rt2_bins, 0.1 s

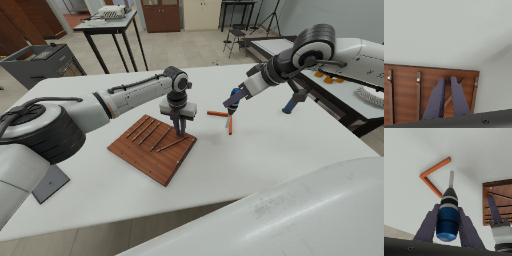R 460 -299 184, 51 18 -84, -33 94 0, 37. L 495 -100 35, 0 1 -100, -59 -80 -1, 14. Base. Head -20 50. Camera 142 -26 494, 60 -22 -77, -34 -94 0

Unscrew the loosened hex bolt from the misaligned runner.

0 128 128 128 128 128 128 200 128 128 128 128 128 128 227 128 128 128 128 128
